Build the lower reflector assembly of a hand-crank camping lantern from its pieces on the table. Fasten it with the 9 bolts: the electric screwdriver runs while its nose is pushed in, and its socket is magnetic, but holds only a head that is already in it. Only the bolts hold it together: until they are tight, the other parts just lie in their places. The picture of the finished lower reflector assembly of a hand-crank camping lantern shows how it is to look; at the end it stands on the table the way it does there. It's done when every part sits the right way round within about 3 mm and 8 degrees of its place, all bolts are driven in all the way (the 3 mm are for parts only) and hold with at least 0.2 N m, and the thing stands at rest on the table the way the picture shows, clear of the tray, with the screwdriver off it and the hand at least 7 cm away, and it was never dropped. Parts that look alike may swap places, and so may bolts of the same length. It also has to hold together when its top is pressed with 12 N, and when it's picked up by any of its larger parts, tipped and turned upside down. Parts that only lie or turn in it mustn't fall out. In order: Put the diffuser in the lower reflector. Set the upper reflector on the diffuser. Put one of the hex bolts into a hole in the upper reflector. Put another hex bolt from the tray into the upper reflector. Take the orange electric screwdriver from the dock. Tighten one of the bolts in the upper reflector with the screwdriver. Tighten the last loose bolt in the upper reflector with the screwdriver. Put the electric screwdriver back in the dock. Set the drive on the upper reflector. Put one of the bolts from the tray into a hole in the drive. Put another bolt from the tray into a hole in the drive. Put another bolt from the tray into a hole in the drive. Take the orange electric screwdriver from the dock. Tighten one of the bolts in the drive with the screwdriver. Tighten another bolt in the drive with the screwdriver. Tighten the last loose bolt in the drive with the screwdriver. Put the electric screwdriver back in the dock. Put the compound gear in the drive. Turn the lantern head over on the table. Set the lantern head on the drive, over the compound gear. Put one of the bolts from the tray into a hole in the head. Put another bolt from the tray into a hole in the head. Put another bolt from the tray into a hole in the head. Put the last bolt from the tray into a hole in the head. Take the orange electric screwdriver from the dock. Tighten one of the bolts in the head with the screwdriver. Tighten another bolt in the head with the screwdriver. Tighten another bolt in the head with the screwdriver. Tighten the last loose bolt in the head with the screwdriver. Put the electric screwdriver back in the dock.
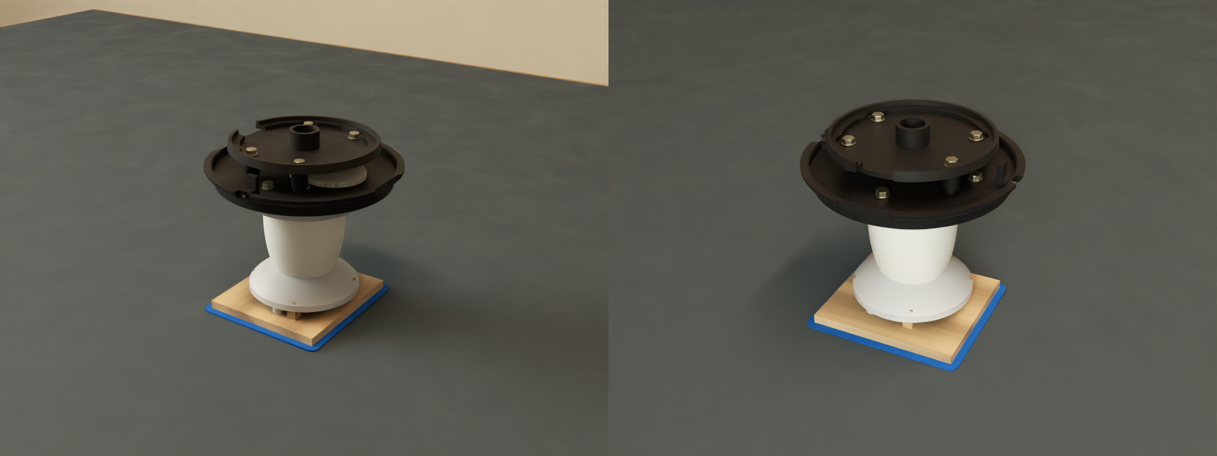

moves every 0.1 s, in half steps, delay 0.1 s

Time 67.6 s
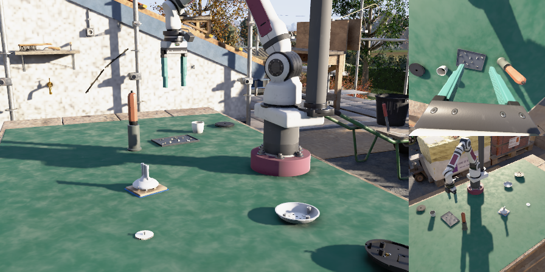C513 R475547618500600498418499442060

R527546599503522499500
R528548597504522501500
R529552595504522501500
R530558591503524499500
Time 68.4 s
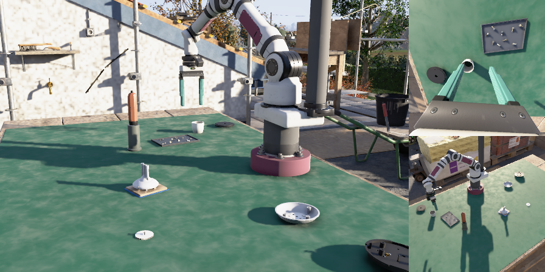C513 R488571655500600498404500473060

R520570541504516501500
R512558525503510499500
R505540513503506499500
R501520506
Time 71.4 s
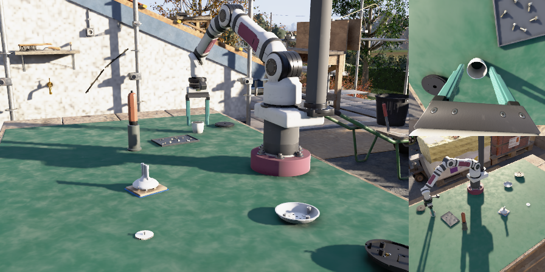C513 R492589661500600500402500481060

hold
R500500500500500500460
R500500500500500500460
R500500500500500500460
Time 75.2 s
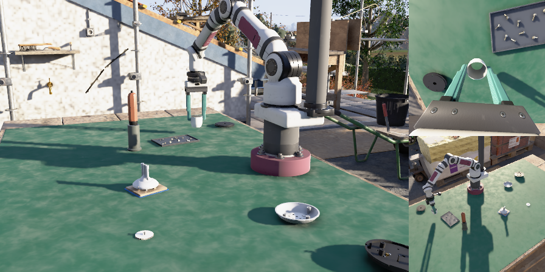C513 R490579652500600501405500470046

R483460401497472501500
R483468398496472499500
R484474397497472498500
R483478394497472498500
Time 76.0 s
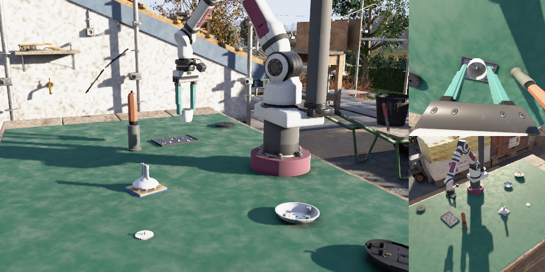C513 R482567610500600501424501434046

R480486392497472501500
R481488394497472501500
R481490394496474499500
R481490394496474499500
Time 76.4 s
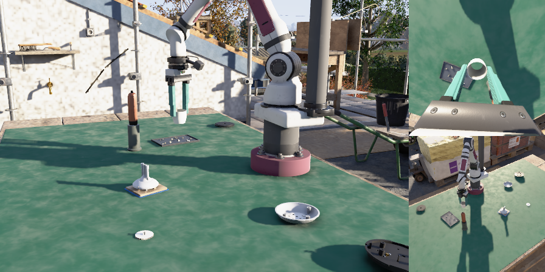C513 R478564587500600501439501421046

R482492393497474501500
R480494392497472501500
R481494390496472499500
R481496390496472499500
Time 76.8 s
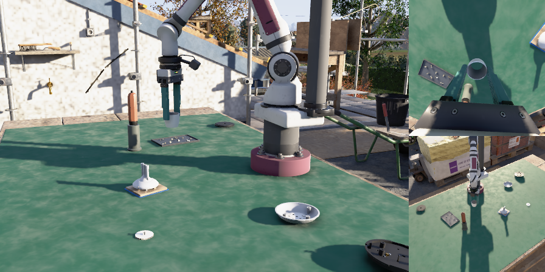C513 R474563565501600502456502410046

R480498392497472501500
R480500392497472501500
R481502390496472499500
R480504392494472501500
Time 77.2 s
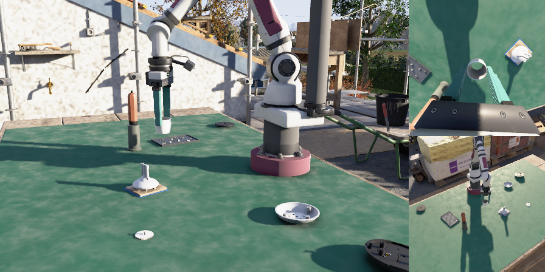C513 R470562542501600502475502403046

R482508393496472502500
R481516394497470501500
R482522400497470501500
R484528414497472501500
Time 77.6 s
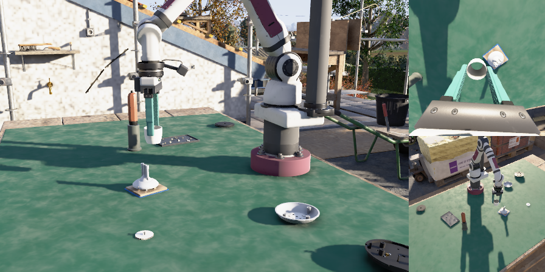C513 R466565520501600502496502400046

R488530429497476501500
R493528454497484501500
R495522475497490501500
R497514491
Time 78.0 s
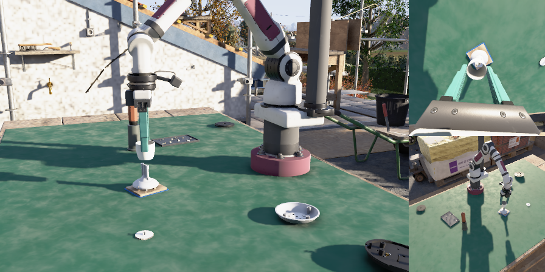C513 R464570508500600501510501401046

hold
hold
R500500500
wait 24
R500502500
R500504500
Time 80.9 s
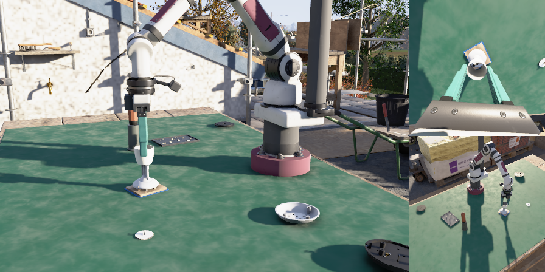C513 R463572507500600501512500401046

R500506500
R500508500
R500516500
R502526501
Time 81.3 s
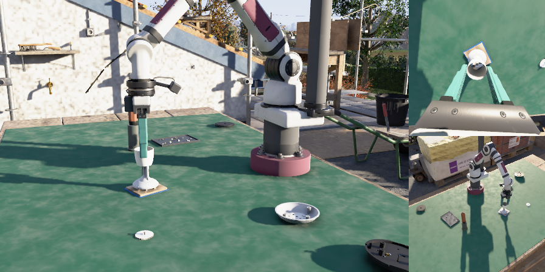C513 R463573507500600501512500401046

R500534500
R498534499
R500530500
R500524500
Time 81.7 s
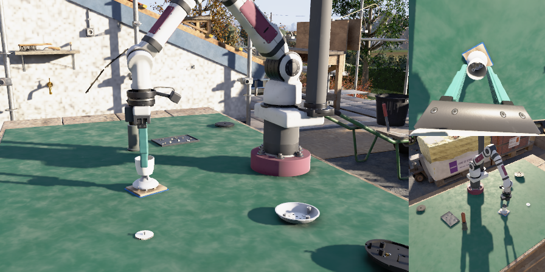C513 R463580507501600501512501401046

R500514500
R500506500
hold
hold
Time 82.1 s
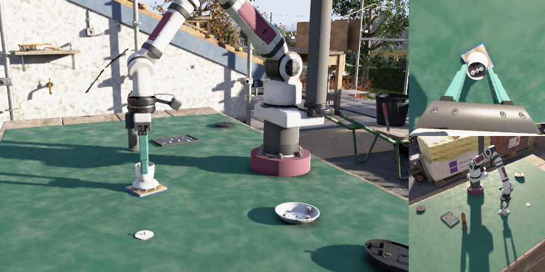C513 R464583507500600500512500401046

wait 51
R500500500500500500514
R500500500500500500512
hold
hold
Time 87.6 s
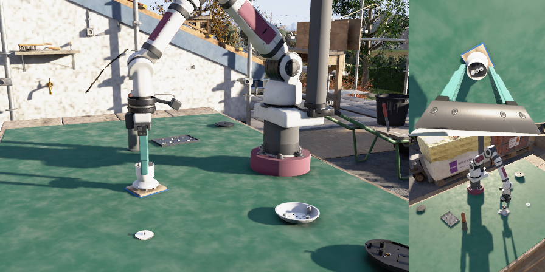C513 R464583507500600500512500401058

R500498500
R500494500
R500484500
R503470499
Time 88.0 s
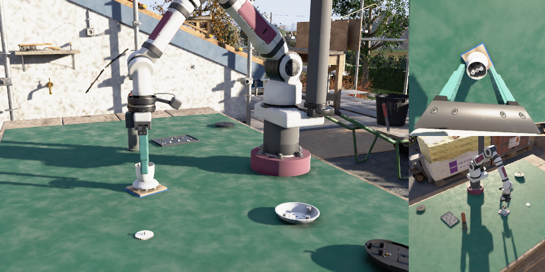C513 R464581507500600500512500401058

R512456494500498500500
R526448484500496500500
R544448475500494500470
R565456465501490498500
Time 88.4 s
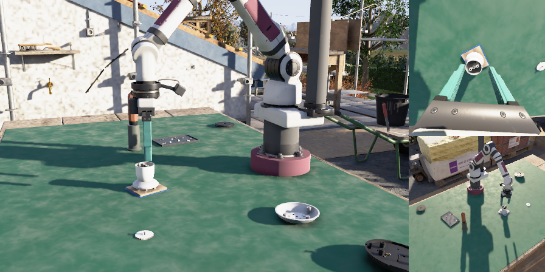C513 R469571504499600500514500401058

R583468457499488497500
R594482451499488497500
R598490446499488497500
R601494445499490497500
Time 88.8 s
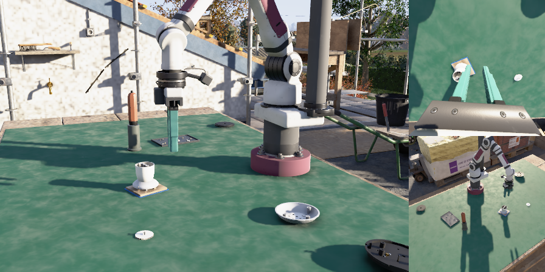C513 R487566494499600501523501403028

R601500445499490497500
R600506447499488497500
R598510449498488496500
R598514449498490496500
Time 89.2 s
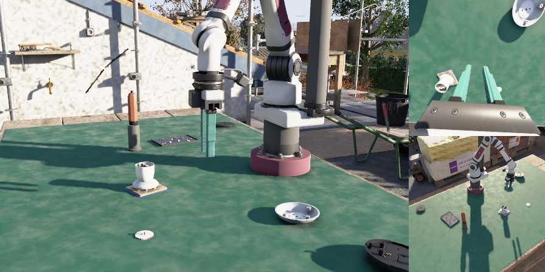C513 R508567483499600501531501405028

R598518446498490496500
R598520446498488496500
R597522448498488496500
R597528450499490497500
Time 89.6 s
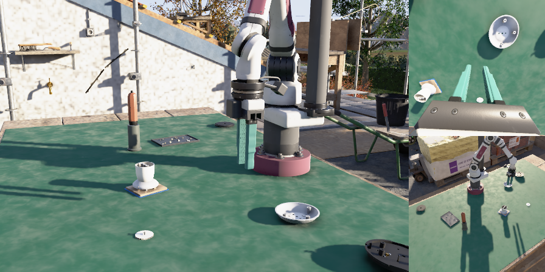C513 R528571472499600501539501408028

R596534449499490497500
R593540450498488496500
R584548456498488496500
R571556464498490496500
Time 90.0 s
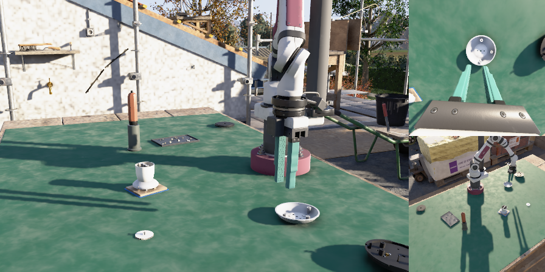C513 R547579462499600502546502411028

R554558471497492498500
R534550479
R518534488
R508518496499498497500
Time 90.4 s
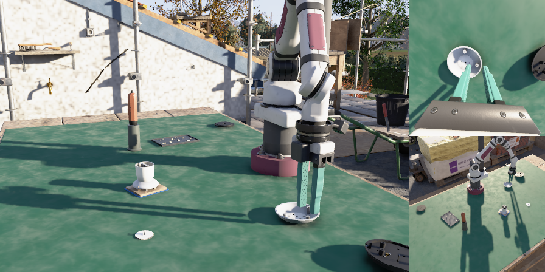C513 R555589457499600501549501413028

R503508499
R500504500498500499500
hold
hold
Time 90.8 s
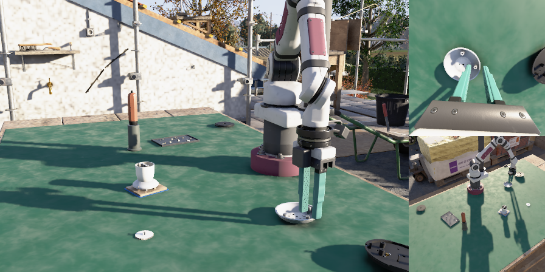C513 R555590457500600500550500413028

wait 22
R500502500
R500504500
R500510500
R500512500
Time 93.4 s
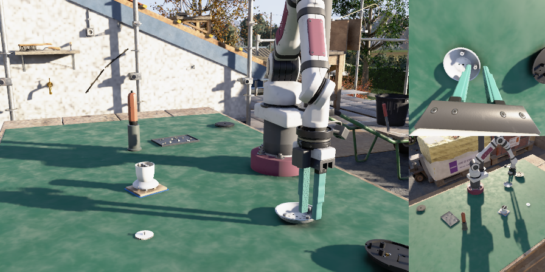C513 R555591457500600500550500413028

R500510500
R500508500
hold
hold
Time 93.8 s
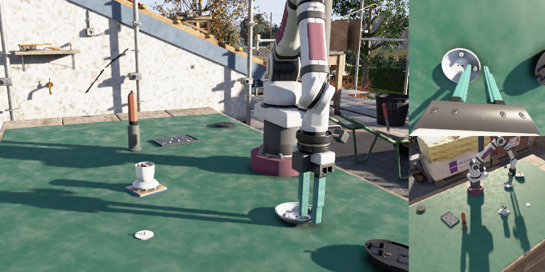C513 R555593457500600500550500413028

R500500500500500500472
hold
hold
hold
hold
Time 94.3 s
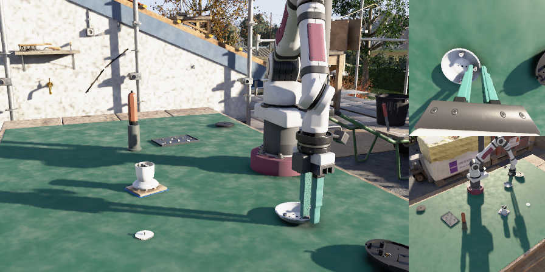C513 R555593457500600500550500413017

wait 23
R500498500
R500492500
R493480503
R484464509500498500500
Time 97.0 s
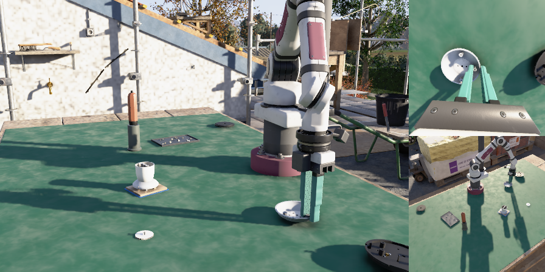C513 R555591457500600500550500413017

R471448514
R454440524502496501500
R437440532502496501500
R422448539502496501500
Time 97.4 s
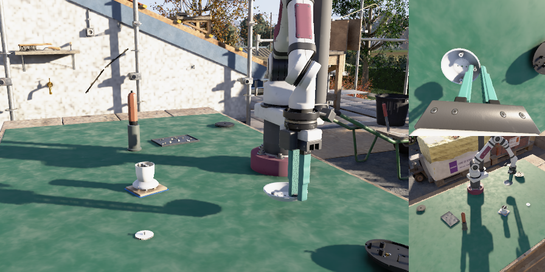C513 R546579462501600499552499415017

R413456542503496502500
R408462546503494502500
R407470547503494502500
R406476549503496502500
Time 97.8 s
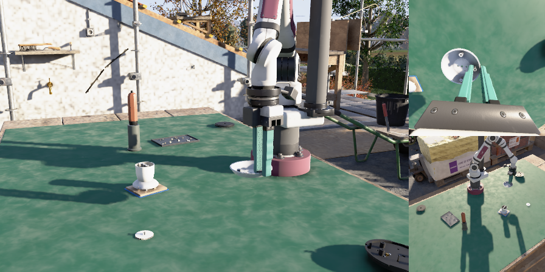C513 R527570471502600499555498417017

R404478551503496502500
R404482548501494503500
R404486548501494503500
R403490550503496502500
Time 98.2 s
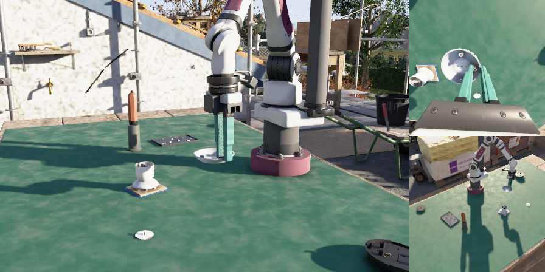C513 R507567481502600499558498419017

R401494548503496502500
R401500548502494504500
R403506550502494504500
R404514548502494504500
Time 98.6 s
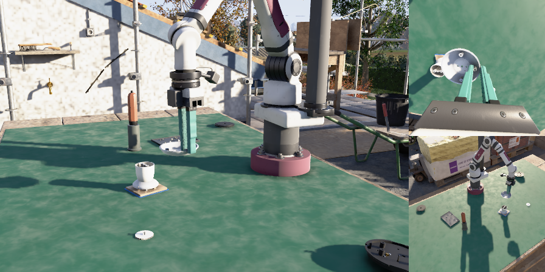C513 R487566491502600499561498421017

R412524544501494503500
R429534536
R449536525501498503500
R468530514
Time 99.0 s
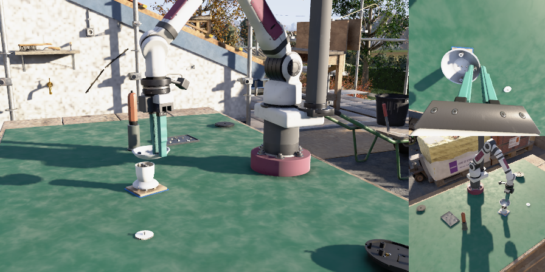C513 R472572499502600499563498423017

R483522508502498501500
R493512503
hold
R500502500
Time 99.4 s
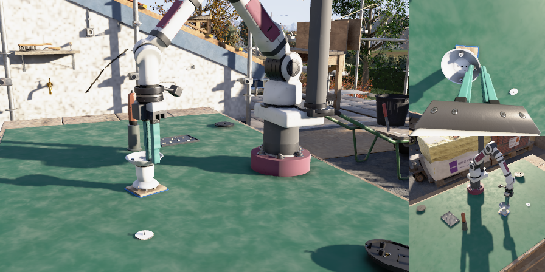C513 R470575500502600500564499423017

hold
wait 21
R500500500499500502500
hold
R500502500
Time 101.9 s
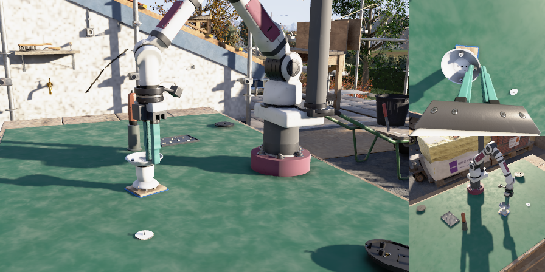C513 R470576500501600499564499423017

R500504500
R500506500
hold
R500502500
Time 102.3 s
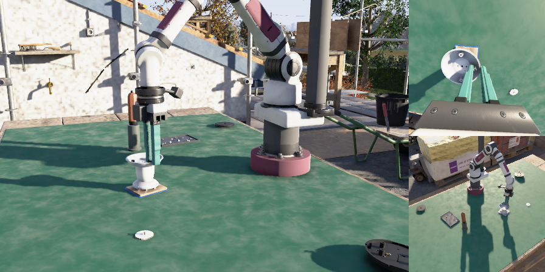C513 R470576500501600499564499423017

hold
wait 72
R500502500500500500515
R500502500500500500510
hold
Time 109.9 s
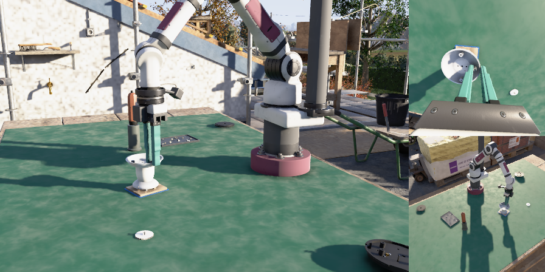C513 R470577500501600500564499423026

hold
hold
hold
R500496500
R500490500
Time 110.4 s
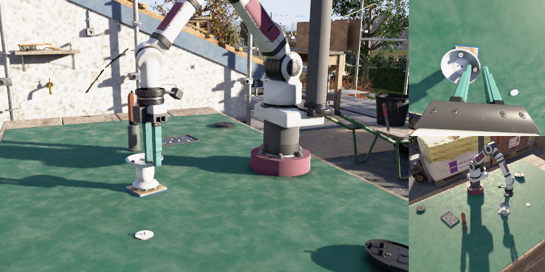C513 R470577500501600500564499423027

R499480504
R500466510500502500500
R499456526500504500500
R497452547500506500500
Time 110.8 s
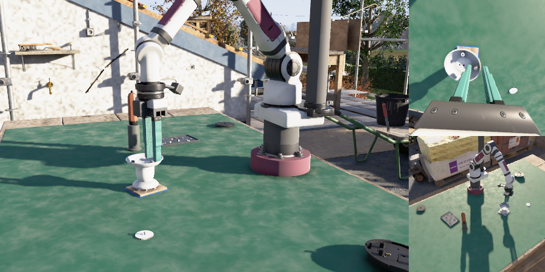C513 R470571502500600499563499423027

R496460570498506499485
R495472589498508499500
R494482600500510500500
R492490606502510501500
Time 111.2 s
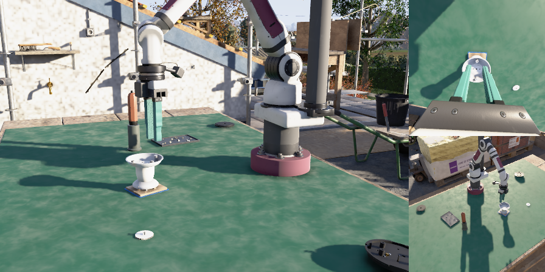C513 R469563517500600497559497419019

R493498609502508501500
R494502610503508499500
R496504609503510499500
R496508609503510502500
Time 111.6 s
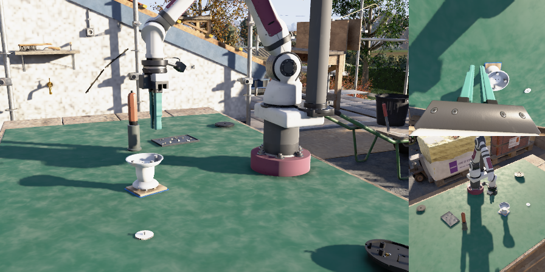C513 R467563540500600496554497416012

R496510609503508502500
R494512610503508502500
R493514609503508502500
R494518608503508499500
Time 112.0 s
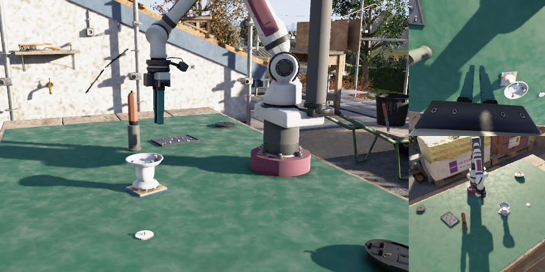C513 R466565563498600496548497412012

R494520608503508499500
R494522608503510502500
R494524608503510502500
R494526608503508502500
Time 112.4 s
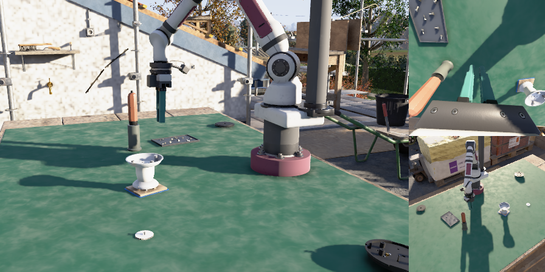C513 R465569585497600496542497409012

R494530608503508502500
R493534605503508502500
R493538602503508502500
R494544598503510502500
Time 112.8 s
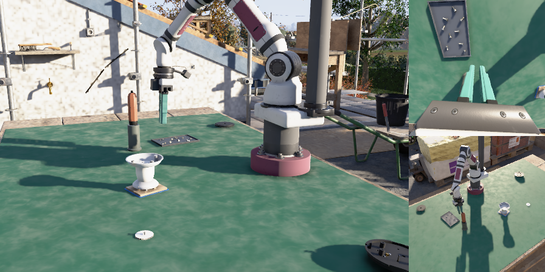C513 R464575607495600496537498407012

R495552589504510501500
R496560577504508501500
R496556555503506502500
R498546535
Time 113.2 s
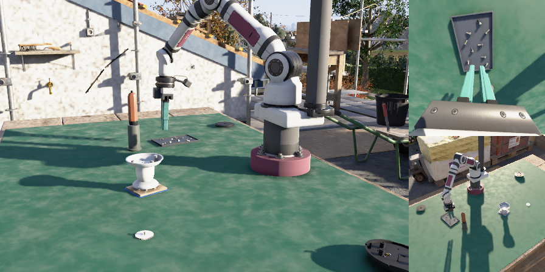C513 R463586624495600497531498405012

R498532518503502502500
R500518507
hold
R500502500
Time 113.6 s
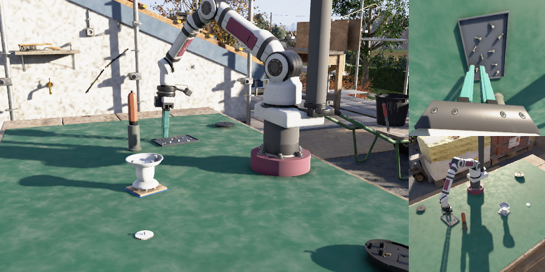C513 R463592627494600498530500405012

hold
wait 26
R500502500
R499504502500498500500
R499508502
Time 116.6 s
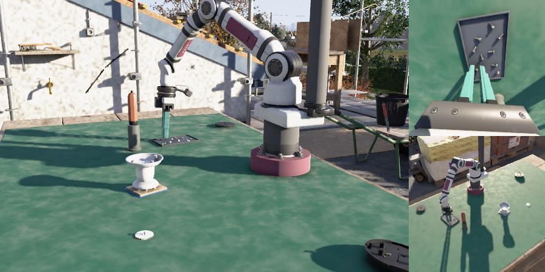C513 R463593627494600498530500405012

R500510500500498500500
R500508500
R500506500
R500504500
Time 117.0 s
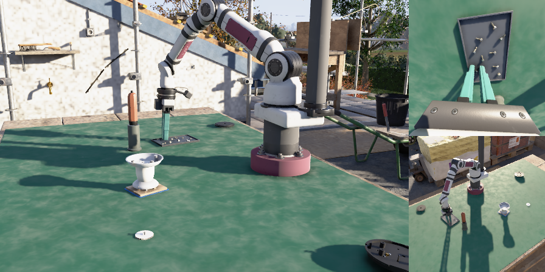C513 R463594628494600498532500405012

hold
R500502500500500500489
hold
hold
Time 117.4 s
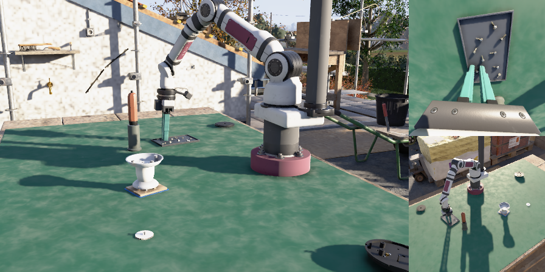C513 R463595628494600498532500405009

hold
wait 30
R501500498
R501496498
R499488497500502500500
